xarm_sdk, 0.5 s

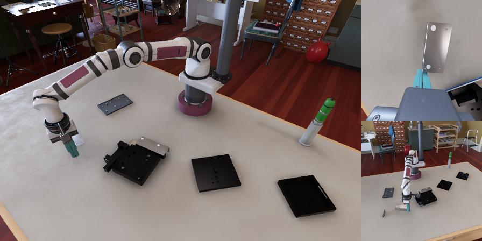R 546 -163 43, 0 -1 -100, -94 35 0, 0. Camera 693 424 652, -59 -43 -68, -60 80 1
arm.set_servo_cartesian([545.7, -163.1, 43.3, -179.8, -0.3, -110.4])
arm.set_gripper_position(2)

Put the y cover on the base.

arm.set_servo_cartesian([528.4, -115.8, 54.5, -179.9, 0.1, -144.3])
